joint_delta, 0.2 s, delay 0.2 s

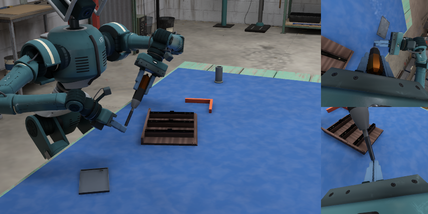R joints 59 69 -60 108 -73 52 -52, 487 -211 110, 32 68 -65, 95 -26 19, 2. L joints 92 12 -73 77 -76 74 34, 490 -105 231, -2 -61 -79, -52 -67 53, 32. Torso joints 271. Base. Camera 1478 -1224 747, -58 73 -37, 78 62 -1

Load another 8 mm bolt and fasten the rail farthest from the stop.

R500500500500500500500498 L514510474506525474900468 B500500500
